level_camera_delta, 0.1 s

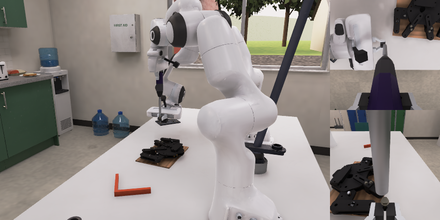R -29 420 1360, -33 17 -93, -94 0 34, 3. L -31 189 1348, 0 100 0, -34 0 -94, 34. Camera 545, 0 26 96, 100 1 0

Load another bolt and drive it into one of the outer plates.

R500500500500500500497 L500499500500500500490
